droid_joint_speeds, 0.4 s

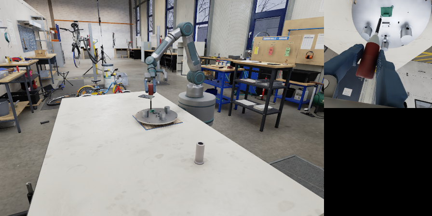R joints 0 13 124 57 48 -117, 489 154 198, 16 62 -77, -97 26 0, 37. Torso joints 87. Base. Camera 941 1381 530, -37 -87 -33, -92 39 1

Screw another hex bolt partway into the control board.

[0.00, 0.01, 0.01, 0.02, -0.01, -0.02, 0.69, 0.000, 0.000, 0.000, 0.000]
